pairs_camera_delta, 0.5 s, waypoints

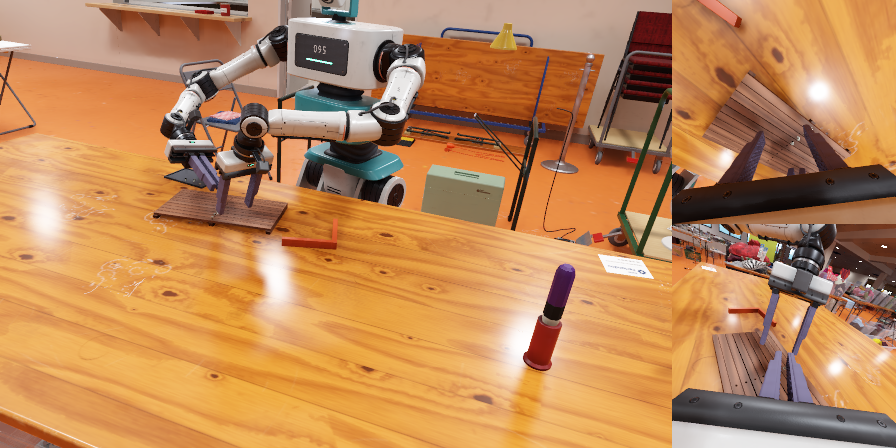R -317 -102 1271, 57 68 -45, -69 11 -71, 10. L -258 -49 1238, -31 69 66, -76 24 -60, 71. Base. Camera 570, 7 -89 -44

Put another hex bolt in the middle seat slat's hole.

R: position x=-31 y=-18 z=+42 rotation rx=-4.3 ry=-26.5 rz=+20.3 grip=+6 | L: position x=+0 y=+0 z=+1 | base forward=+0 left=+0 turn_left=+0.0
